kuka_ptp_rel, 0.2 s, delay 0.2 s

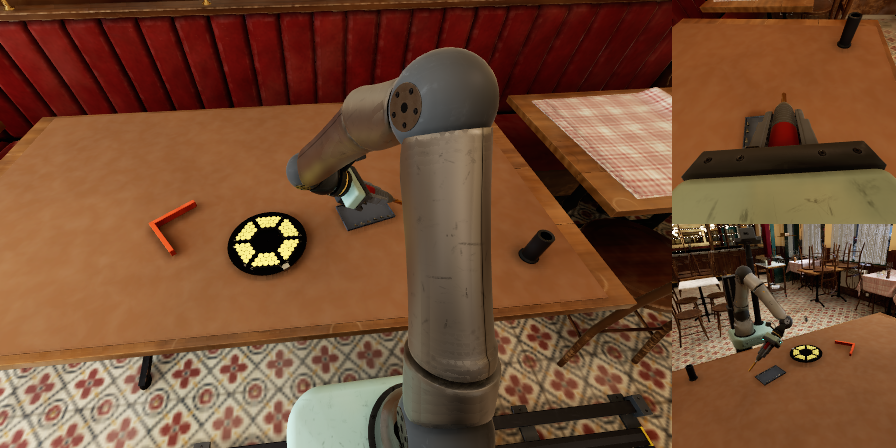R joints 2 32 25 112 -71 76 -38, 529 -29 118, 18 -79 -58, -98 -22 0, 30. Torso joints 405. Base. Camera 9 141 652, 63 -7 -77, -12 -99 0

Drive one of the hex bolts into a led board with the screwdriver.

PTP_REL {A1 -3.86, A2 1.85, A3 -0.90, A4 3.56, A5 -7.53, A6 0.79, A7 4.76}
GRIP(0.2)
